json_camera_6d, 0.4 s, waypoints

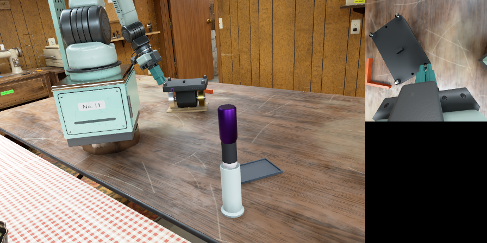R -86 -166 1256, 49 86 14, -48 40 -78, 6. Camera 408, -10 -93 -35
{"arm": {"position": [-0.086, -0.166, 1.256], "rotation": [0.727, -0.317, -0.609, -0.479, 0.402, -0.781], "gripper": 0.006}}

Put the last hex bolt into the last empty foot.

{"arm": {"position": [-0.086, -0.164, 1.256], "rotation": [0.727, -0.318, -0.609, -0.478, 0.401, -0.781], "gripper": 0.000}}
